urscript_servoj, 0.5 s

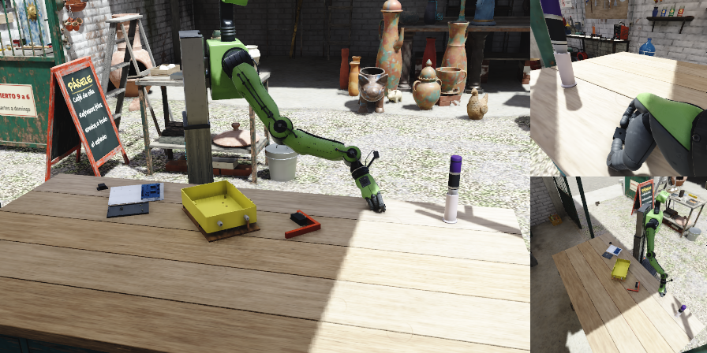R joints 24 43 46 -49 101, 510 -676 756, 46 -11 -88, -20 -98 2, 15, tips 18 26 105, 17 69 107, 6 44 73, -10 41 65. Torso joints 666. Base. Camera -181 -2362 1590, 14 92 -37, 99 -17 -3
servoj([0.4141, 0.7480, 0.7970, -0.8562, 1.7541])
rq_move(216)
set_thumb([0.018, 0.026, 0.105])
set_index([0.017, 0.069, 0.107])
set_middle([0.006, 0.044, 0.073])
set_ring([-0.010, 0.041, 0.065])
set_torso([0.666])
set_base([0.000, 0.000, 0.0000])

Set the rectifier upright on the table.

servoj([0.3963, 0.7596, 0.8563, -0.9156, 1.7820])
rq_move(197)
set_thumb([0.016, 0.021, 0.108])
set_index([0.017, 0.071, 0.108])
set_middle([0.006, 0.044, 0.074])
set_ring([-0.010, 0.041, 0.066])
set_base([0.000, 0.000, 0.0002])
